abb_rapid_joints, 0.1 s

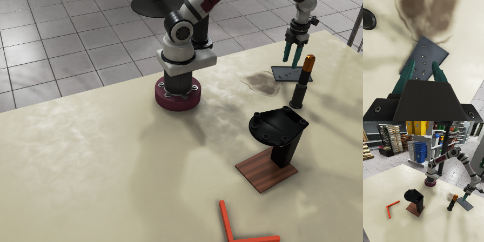R joints -82 45 89 -15 55 155, 60 453 69, 0 0 -100, -100 -5 0, 40. Camera 937 -445 871, -65 32 -69, 42 91 2
MoveAbsJ [-82.4,44.7,88.6,-14.6,54.8,154.8], vmax, fine, tool0;
g_MoveTo 39.8;

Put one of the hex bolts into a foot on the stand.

MoveAbsJ [-82.5,45.1,88.2,-14.6,54.9,155.4], vmax, fine, tool0;
g_MoveTo 31.8;
